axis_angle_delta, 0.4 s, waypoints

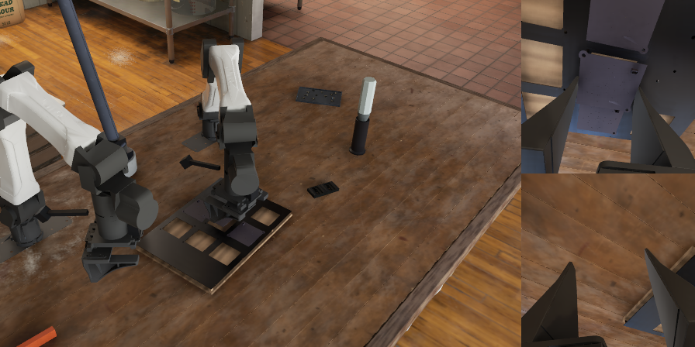R 320 -281 83, 1 0 -100, -69 72 -1, 75. L 360 29 48, 1 -2 -100, -10 99 -2, 60. Camera 1034 -653 883, -51 62 -60, 75 66 4

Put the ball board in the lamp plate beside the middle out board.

right position: -2.4 -8.6 -0.1; rotation: 0.00 0.01 -1.00 14.7; gripper: 7.5
left position: 0.1 -0.1 -0.4; rotation: -0.57 -0.73 0.37 0.4; gripper: 5.7
